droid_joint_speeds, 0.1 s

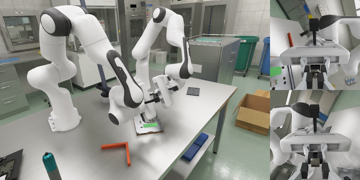R joints 8 23 14 139 109 79 -100, 461 -10 174, 2 100 1, 43 0 -90, 24. L joints -23 31 43 137 99 66 78, 466 16 175, -1 -100 1, -45 1 89, 9. Camera 964 -655 585, -64 65 -41, 73 69 -5

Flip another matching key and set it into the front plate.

[0.00, 0.00, 0.00, 0.00, 0.01, 0.00, 0.00, 0.99, 0.00, -0.02, 0.00, 0.00, 0.00, -0.02, 0.07, 1.00]
